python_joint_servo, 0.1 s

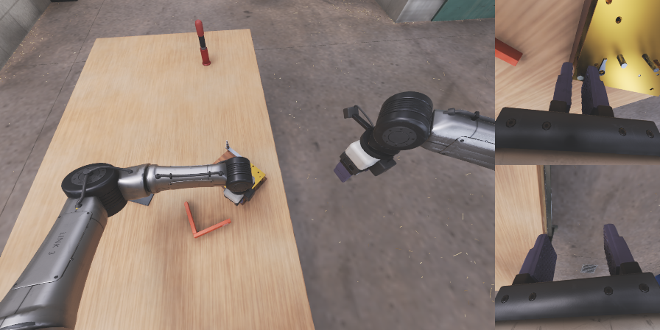R joints 103 55 -103 119 96 -84 -145, 451 -251 276, 0 0 -100, 46 -89 0, 60. L joints 66 22 -93 102 66 -83 -44, 445 34 60, 0 0 -100, 82 -58 0, 15. Torso joints 333. Base. Head 2 62. Camera 224 2 703, 47 2 -88, 3 -100 0
right.servo_j([1.799, 0.964, -1.801, 2.076, 1.667, -1.472, -2.526])
right.gripper.move(0.060)
left.servo_j([1.155, 0.391, -1.619, 1.773, 1.149, -1.450, -0.766])
left.gripper.move(0.015)
torso.move(0.333)
base.move(0.000, 0.000, 0.000)
head.move(0.035, 1.083)

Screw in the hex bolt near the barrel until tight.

left.servo_j([1.106, 0.391, -1.557, 1.772, 1.116, -1.497, -0.274])
head.move(0.032, 1.082)
